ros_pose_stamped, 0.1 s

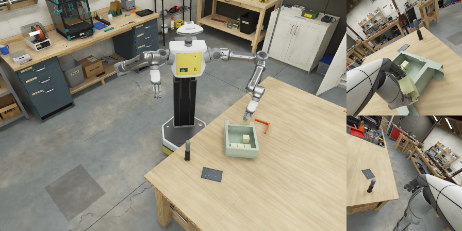R 576 -276 521, 0 0 -100, 100 0 0, 104, tips 9 -10 133, 25 112 135, 7 113 135, -11 113 131. L 541 429 178, -5 -6 -100, -84 55 1, 41, tips 14 -23 134, 26 -79 135, 7 -80 135, -12 -47 60. Base. Camera 1958 -278 1554, -73 5 -68, 9 100 -1
right_pose: {position: {x: 0.5762, y: -0.2762, z: 0.5210}, orientation: {x: 0.707, y: 0.707, z: -0.001, w: 0.001}}
right_gripper: {position: 0.1037}
right_thumb: {thumb_x: 0.0088, thumb_y: -0.0099, thumb_z: 0.1331}
right_index: {index_x: 0.0249, index_y: 0.1123, index_z: 0.1349}
right_middle: {middle_x: 0.0065, middle_y: 0.1127, middle_z: 0.1353}
right_ring: {ring_x: -0.0114, ring_y: 0.1131, ring_z: 0.1313}
left_pose: {position: {x: 0.5414, y: 0.4289, z: 0.1780}, orientation: {x: 0.475, y: -0.879, z: 0.015, w: 0.039}}
left_gripper: {position: 0.0406}
left_thumb: {thumb_x: 0.0140, thumb_y: -0.0225, thumb_z: 0.1338}
left_index: {index_x: 0.0260, index_y: -0.0790, index_z: 0.1353}
left_middle: {middle_x: 0.0066, middle_y: -0.0796, middle_z: 0.1354}
left_ring: {ring_x: -0.0116, ring_y: -0.0471, ring_z: 0.0600}
base: {forward: 0.0000, left: 0.0000, turn_left: 0.000}

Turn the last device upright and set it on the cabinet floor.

right_pose: {position: {x: 0.5760, y: -0.2762, z: 0.5211}, orientation: {x: 0.707, y: 0.707, z: -0.001, w: 0.001}}
left_pose: {position: {x: 0.5756, y: 0.3899, z: 0.1778}, orientation: {x: 0.531, y: -0.847, z: 0.020, w: 0.033}}
left_gripper: {position: 0.0260}
left_thumb: {thumb_x: 0.0130, thumb_y: -0.0620, thumb_z: 0.1198}
left_index: {index_x: 0.0238, index_y: -0.0598, index_z: 0.1303}
left_middle: {middle_x: 0.0067, middle_y: -0.0597, middle_z: 0.1284}
left_ring: {ring_x: -0.0116, ring_y: -0.0472, ring_z: 0.0600}
